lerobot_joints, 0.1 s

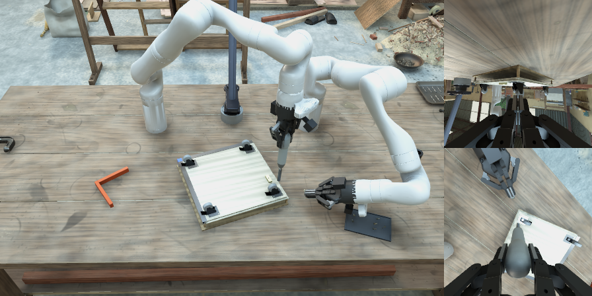R joints 46 45 -13 47 10 87 -13, 449 148 1034, 3 3 -100, 68 -73 0, 34. L joints -10 65 15 74 -54 100 -27, 519 252 851, -33 -83 -44, 94 -35 -3, 2. Camera 1311 -56 1812, -73 1 -69, 1 100 0
{"right_j1.pos": 45.9, "right_j2.pos": 44.6, "right_j3.pos": -13.3, "right_j4.pos": 47.0, "right_j5.pos": 9.9, "right_j6.pos": 87.1, "right_j7.pos": -12.6, "right_grip.pos": 40, "left_j1.pos": -10.1, "left_j2.pos": 65.4, "left_j3.pos": 15.1, "left_j4.pos": 74.3, "left_j5.pos": -53.5, "left_j6.pos": 99.6, "left_j7.pos": -26.6, "left_grip.pos": 2}

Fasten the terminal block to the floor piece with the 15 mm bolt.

{"right_j1.pos": 46.0, "right_j2.pos": 44.7, "right_j3.pos": -13.3, "right_j4.pos": 46.5, "right_j5.pos": 9.8, "right_j6.pos": 87.7, "right_j7.pos": -12.6, "right_grip.pos": 29, "left_j1.pos": -10.2, "left_j2.pos": 66.6, "left_j3.pos": 14.7, "left_j4.pos": 74.1, "left_j5.pos": -54.5, "left_j6.pos": 100.6, "left_j7.pos": -29.3, "left_grip.pos": 0}
